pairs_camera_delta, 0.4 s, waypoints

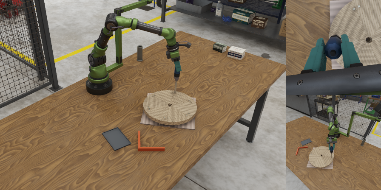R 205 -159 1744, 28 78 55, 0 58 -82, 31. Camera 1079, 2 -82 -57

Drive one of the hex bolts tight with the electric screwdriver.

position x=+0 y=+5 z=+3 rotation rx=-0.2 ry=+0.0 rz=+0.0 grip=-31
